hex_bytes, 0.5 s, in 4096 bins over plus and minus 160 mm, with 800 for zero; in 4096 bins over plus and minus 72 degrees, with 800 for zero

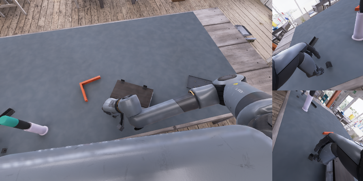R -124 653 200, 0 100 0, -92 0 40, 10, tips 17 34 123, 25 60 125, 6 60 125, -13 40 67. L -686 651 19, 18 98 2, 29 -3 -96, 21, tips 17 -20 124, 26 -72 125, 6 -44 75, -13 -40 67. Base. Camera 696, 0 89 46, 100 0 0

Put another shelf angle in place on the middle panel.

82C7FD81F8058077F8E5D800800800800800800800800800800800800800800800800800800C69800800800800800800800800800800800800800800800
